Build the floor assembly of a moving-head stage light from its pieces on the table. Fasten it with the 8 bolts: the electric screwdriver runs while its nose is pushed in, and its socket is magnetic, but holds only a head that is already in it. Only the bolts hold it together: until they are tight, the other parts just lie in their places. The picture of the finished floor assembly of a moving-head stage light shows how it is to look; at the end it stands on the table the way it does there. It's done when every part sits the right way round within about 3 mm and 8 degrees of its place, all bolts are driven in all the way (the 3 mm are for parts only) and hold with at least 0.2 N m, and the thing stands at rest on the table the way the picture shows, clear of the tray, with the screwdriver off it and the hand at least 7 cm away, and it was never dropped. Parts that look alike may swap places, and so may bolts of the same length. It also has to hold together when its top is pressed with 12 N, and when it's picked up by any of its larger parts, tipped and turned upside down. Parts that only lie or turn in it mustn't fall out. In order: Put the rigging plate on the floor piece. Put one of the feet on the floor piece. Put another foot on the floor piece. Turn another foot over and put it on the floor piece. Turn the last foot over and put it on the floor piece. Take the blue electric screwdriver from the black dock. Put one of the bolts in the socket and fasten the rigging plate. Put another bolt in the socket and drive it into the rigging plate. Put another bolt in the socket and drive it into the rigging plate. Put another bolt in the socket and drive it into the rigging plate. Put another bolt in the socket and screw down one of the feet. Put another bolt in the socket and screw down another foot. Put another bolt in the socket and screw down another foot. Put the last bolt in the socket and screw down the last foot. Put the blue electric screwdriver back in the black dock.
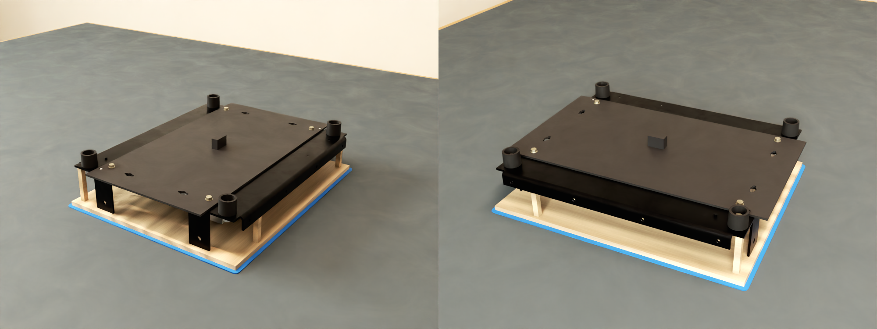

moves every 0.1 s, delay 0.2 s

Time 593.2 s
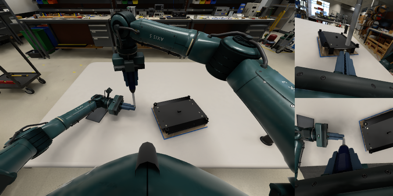C546 R484574339500600500598500517029e550531308 L483616339598507484484499401002e406589280 E500545

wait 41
R499501500
R499504501
R499507501
R500509501
R500507501 L500499500
R500503502
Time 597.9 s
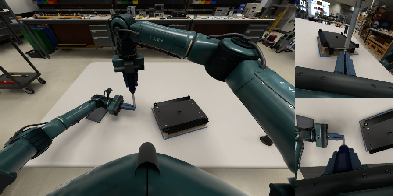C546 R483576339500600499598500517029e550532309 L483616339598507484484499401002e406589280 E500545

L501499500501500500500
R498501500
R498500499
R498500497
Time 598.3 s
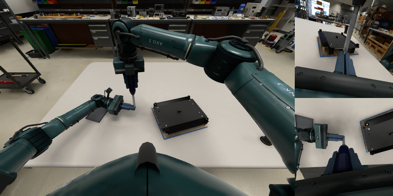C546 R483578340500600499598500518029e550533309 L483616339598507484484500401002e406589280 E500545

R500500497 L500499500
R502500498
R503500499
R503500501
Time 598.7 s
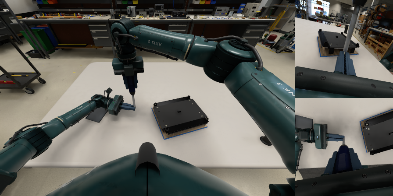C546 R483578339501600500598499517029e550533309 L483616339598507484484500401002e406589280 E500545

R502500502
R500500502
R499502502
R499505500
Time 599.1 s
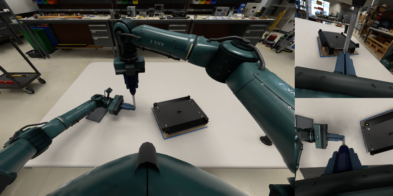C546 R484578340499600500598501518029e551533309 L484616339598507484484500401002e406589280 E500545

R499507499
R499506499
hold
R500504498
